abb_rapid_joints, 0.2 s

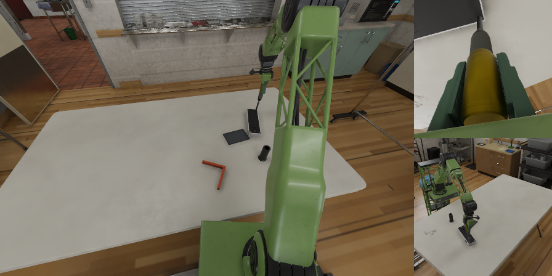R joints 7 43 85 -11 52 -86, 949 -140 188, 0 -14 -99, 100 -8 1, 34. Torso joints 587. Base. Head 2 48. Camera 19 197 747, 67 2 -74, 3 -100 0
MoveAbsJ [6.7,43.4,85.1,-11.1,51.6,-85.6], vmax, fine, tool0;
g_MoveTo 34.2;
Set_torso [586.9];
Set_base [0.0,0.0,0.0];
Set_head [1.9,47.9];

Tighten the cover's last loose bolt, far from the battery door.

MoveAbsJ [6.7,43.5,85.1,-11.1,51.6,-85.6], vmax, fine, tool0;
g_MoveTo 24.8;
